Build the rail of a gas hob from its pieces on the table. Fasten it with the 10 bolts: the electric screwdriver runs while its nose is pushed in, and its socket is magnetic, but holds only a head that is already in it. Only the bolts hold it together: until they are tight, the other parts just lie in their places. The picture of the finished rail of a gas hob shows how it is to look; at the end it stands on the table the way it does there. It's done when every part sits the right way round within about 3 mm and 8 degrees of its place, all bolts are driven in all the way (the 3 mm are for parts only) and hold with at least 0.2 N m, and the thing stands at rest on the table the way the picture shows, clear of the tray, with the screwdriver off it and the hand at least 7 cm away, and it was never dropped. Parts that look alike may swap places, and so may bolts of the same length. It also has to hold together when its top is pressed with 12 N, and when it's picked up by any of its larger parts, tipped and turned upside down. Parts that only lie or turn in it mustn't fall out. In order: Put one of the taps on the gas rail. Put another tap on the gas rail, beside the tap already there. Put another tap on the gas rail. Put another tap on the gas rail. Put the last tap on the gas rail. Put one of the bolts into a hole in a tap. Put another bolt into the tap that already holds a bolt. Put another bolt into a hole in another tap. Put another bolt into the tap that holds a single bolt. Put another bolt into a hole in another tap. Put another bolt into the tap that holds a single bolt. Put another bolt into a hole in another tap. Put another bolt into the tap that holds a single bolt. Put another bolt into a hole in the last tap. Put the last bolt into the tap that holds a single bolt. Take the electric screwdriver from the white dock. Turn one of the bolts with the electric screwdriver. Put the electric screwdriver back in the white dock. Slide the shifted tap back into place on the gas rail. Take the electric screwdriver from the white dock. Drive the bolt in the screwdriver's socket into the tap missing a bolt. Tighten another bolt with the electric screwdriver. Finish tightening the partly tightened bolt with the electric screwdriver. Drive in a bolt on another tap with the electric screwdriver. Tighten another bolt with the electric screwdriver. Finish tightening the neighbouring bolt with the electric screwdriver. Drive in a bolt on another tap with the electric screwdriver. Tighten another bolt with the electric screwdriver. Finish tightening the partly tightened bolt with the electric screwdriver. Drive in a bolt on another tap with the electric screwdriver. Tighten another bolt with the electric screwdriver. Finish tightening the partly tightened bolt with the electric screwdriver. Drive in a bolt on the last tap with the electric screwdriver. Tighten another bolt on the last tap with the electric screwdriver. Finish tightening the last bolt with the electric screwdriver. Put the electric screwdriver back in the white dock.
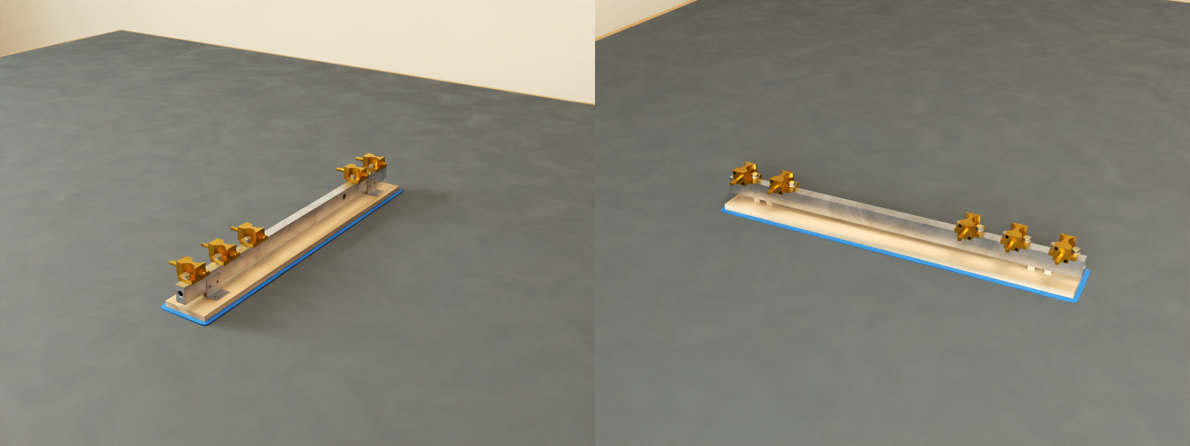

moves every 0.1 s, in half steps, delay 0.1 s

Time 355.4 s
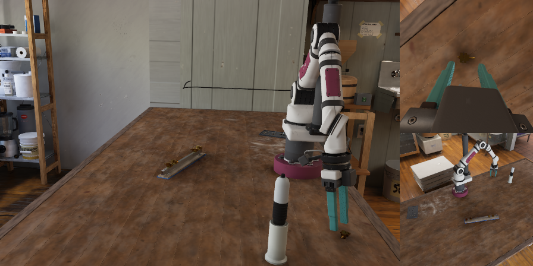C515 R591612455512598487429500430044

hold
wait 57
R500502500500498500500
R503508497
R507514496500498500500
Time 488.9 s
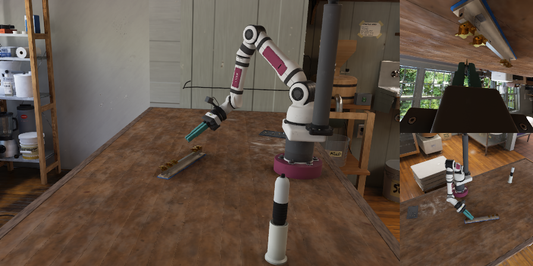C515 R491602601424555464543500410006

R456500396489506523500
R459500396490506521500
R465500396490506521500
R468502396492506520500
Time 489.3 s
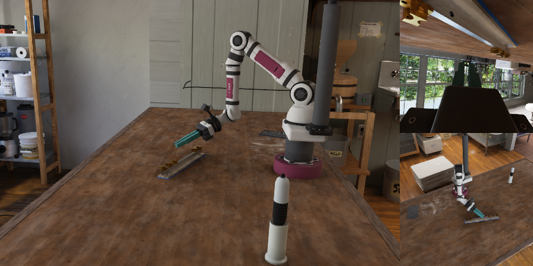C515 R482602580416541465538500408006

R473504396493506518500
R479506401495506517500
R483506411495504514500
R485510424496502510500
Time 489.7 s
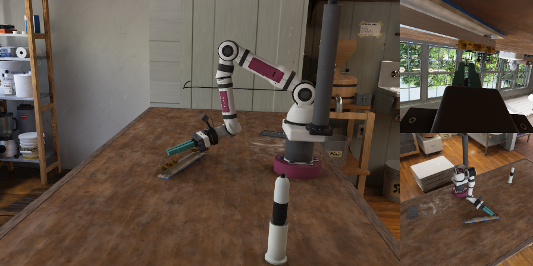C515 R476603559410529467534500406006

R488512438497502509500
R491514455
R494512472
R497508486
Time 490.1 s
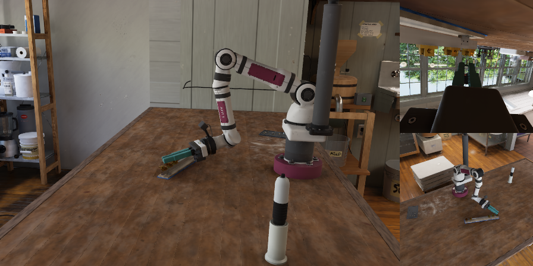C515 R474605547408524468533501406006

hold
hold
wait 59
R501506499
R500512497500502500500
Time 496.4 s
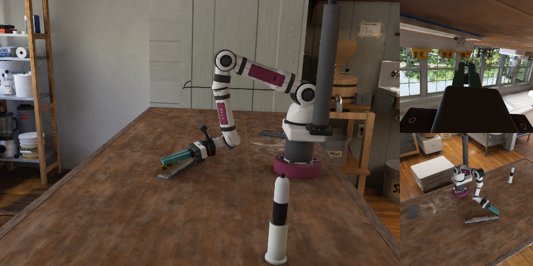C515 R473606546408524468533501406006

R500512497
hold
R500502500
hold
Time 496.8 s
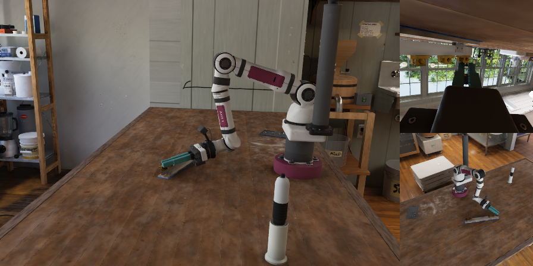C515 R474608546408524469532501405006

hold
hold
hold
R500500500501500501500
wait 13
R500500500501498499500
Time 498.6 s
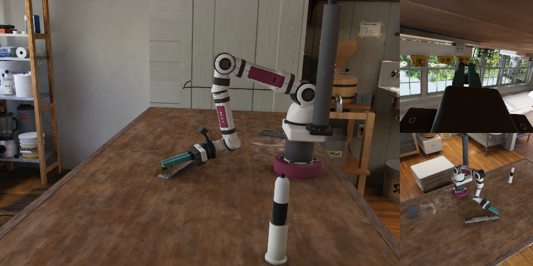C515 R474608546408524469532501405006

R499500501503498497500
hold
hold
hold
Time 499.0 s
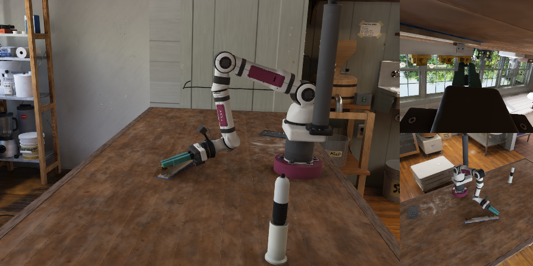C515 R473608546409525468533502406006

hold
hold
hold
hold
hold
hold
hold
hold
hold
hold
hold
hold
hold
hold
hold
R501500499499500499500
R501500499497500497500
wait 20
R499498501500498500500
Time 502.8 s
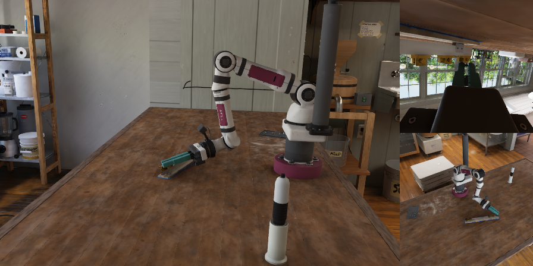C515 R474608546409526468533501406006

hold
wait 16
R500500500500500500503
hold
hold
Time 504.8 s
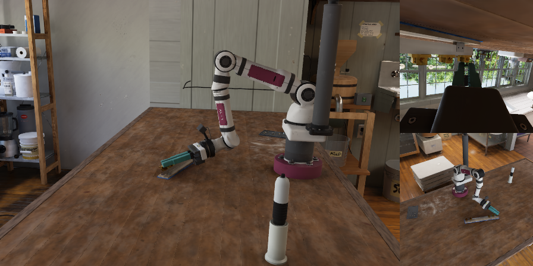C515 R473608546409526467534501406006

hold
hold
hold
hold
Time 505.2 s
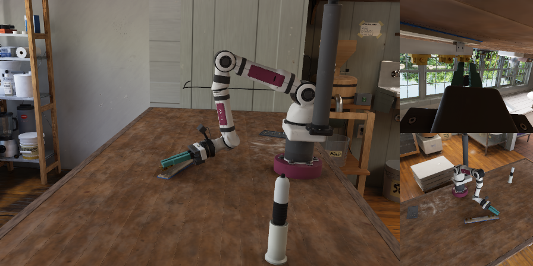C515 R473608546409526467534501406009

hold
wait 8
R500498500500500500539
R499494499
R499490499
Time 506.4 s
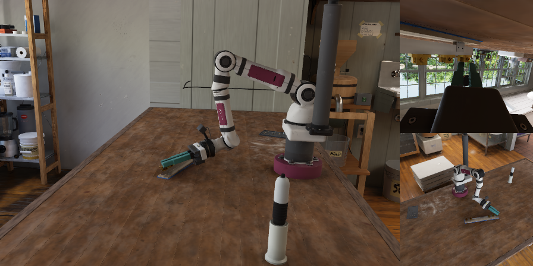C515 R473608546409526467534501406009

R501490499
R501492499
R500494500
hold
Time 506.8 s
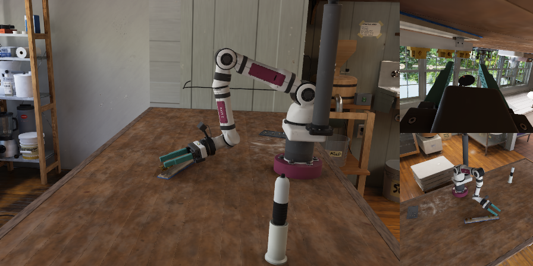C515 R473606546409526467534501406048

hold
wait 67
R506494508500500500468
R514484522500500497500
R525480546501500493500
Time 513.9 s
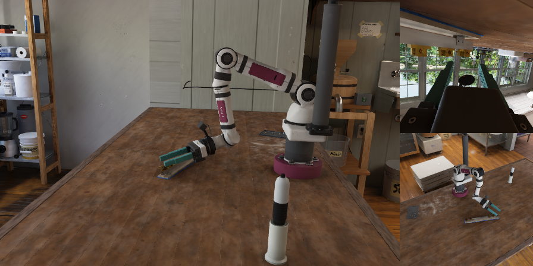C515 R474605546409526467534501406048

R533482572504498490500
R539486591507498484500
R542492603508498480500
R546498604508498477500
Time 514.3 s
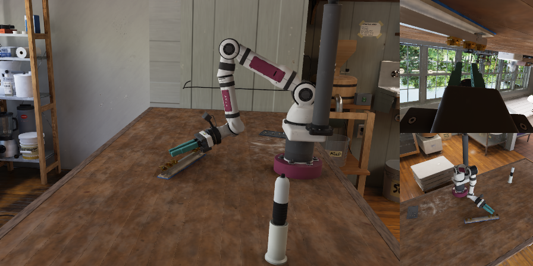C515 R482601563412535467535501406016

R552500601510496473500
R556500600511496472500
R558502598512498470500
R561504598514498469500
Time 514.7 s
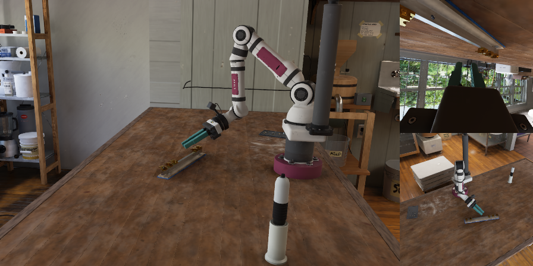C515 R491601581420550468538500407016

R565508600514496469500
R569508598515496467500
R572510595517498466500
R572510595518498464500
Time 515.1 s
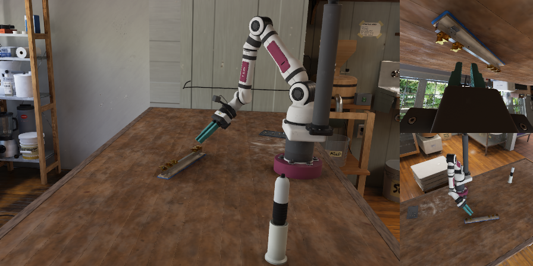C515 R505601601433568470540500409016

R572510595517498463500
R573508597519498463500
R575510595519496463500
R577510595518496464500
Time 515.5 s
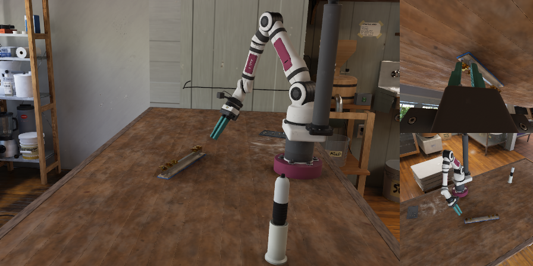C515 R521603620453585478542499409016

R579510597518496464500
R580510595519496466500
R580512595519496466500
R579510594518496467500
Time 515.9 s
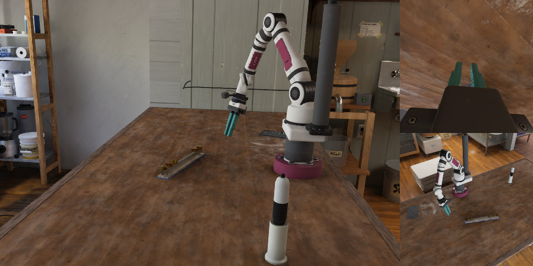C515 R539605641478597488546500411016

R582510591518498467500
R584508588517498469500
R586508587517496472500
R587508582517496472500
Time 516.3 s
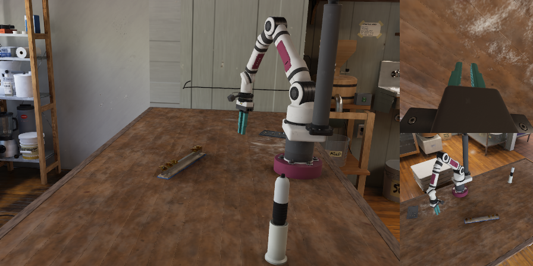C515 R554607658497600497547499412016

R590508580517496474500
R591508578515498476500
R590506577515498476500
R590508574514498477500
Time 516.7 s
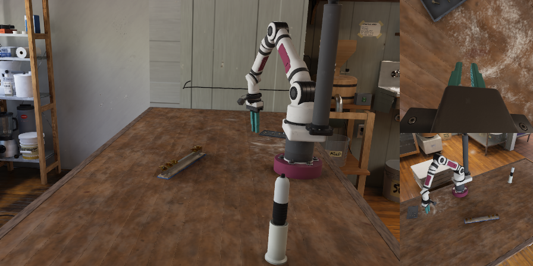C515 R573608674513599507549499413016

R593512571512498479500
R593512568513498481500
R586510561510498484500
R576508554508498489500
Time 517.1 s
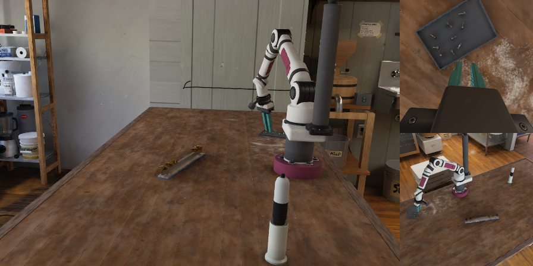C515 R592611688527595514550499413016

R563510545506498491500
R547512535504498493500
R533514526
R520510517
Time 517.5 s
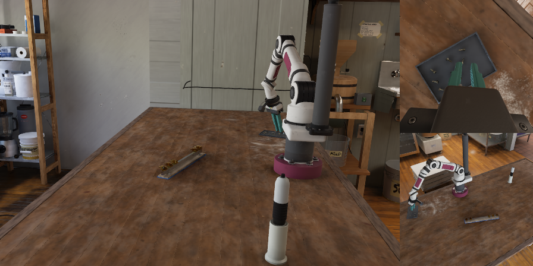C515 R605613697532593518551499414016

R509504508
hold
hold
hold
